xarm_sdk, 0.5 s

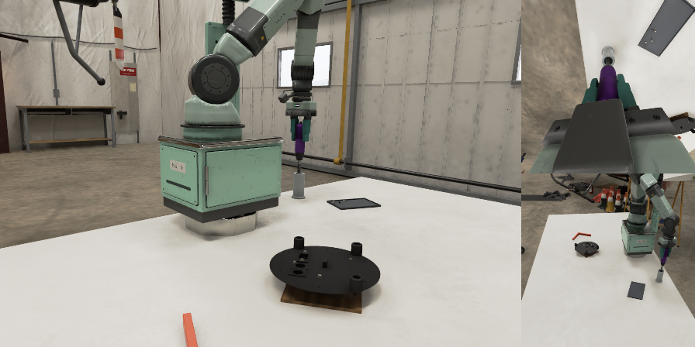R -79 381 972, 0 0 -100, 98 21 0, 33. Camera 806 -572 1091, -74 65 -19, 66 75 2
arm.set_servo_cartesian([-79.1, 381.0, 971.7, 179.8, -0.2, 102.0])
arm.set_gripper_position(300)

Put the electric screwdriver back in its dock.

arm.set_servo_cartesian([-79.4, 381.3, 924.0, 179.9, -0.2, 101.9])
arm.set_gripper_position(0)
